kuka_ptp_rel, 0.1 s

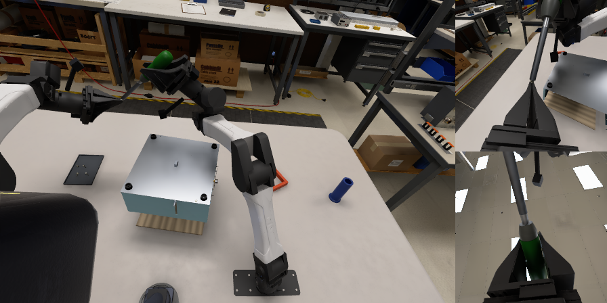R joints 28 37 72 -79 46 48, 473 80 1191, -1 78 63, -100 2 -3, 29. L joints -6 10 85 48 28 113, 476 176 1080, 38 -85 -37, -92 -29 -27, 1. Camera -126 -86 1497, 70 -11 -71, -4 -99 12

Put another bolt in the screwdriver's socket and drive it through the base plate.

R: PTP_REL {A1 -0.06, A2 0.00, A3 0.00, A4 0.06, A5 -0.05, A6 0.02}
R: GRIP(19.2)
L: PTP_REL {A1 0.09, A2 -0.06, A3 0.25, A4 -0.50, A5 0.04, A6 0.29}
L: GRIP(0.0)
